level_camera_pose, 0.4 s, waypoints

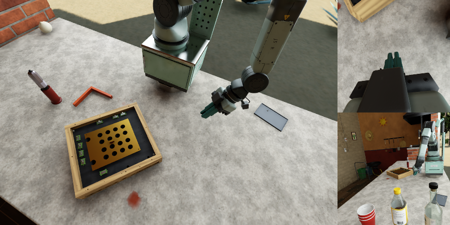R 188 532 344, -53 84 -11, -13 4 99, 6. Camera 644, 5 84 54, 100 -6 0
R547633336447584489487504599006

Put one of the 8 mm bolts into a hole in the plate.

R512632330460592505523504597000
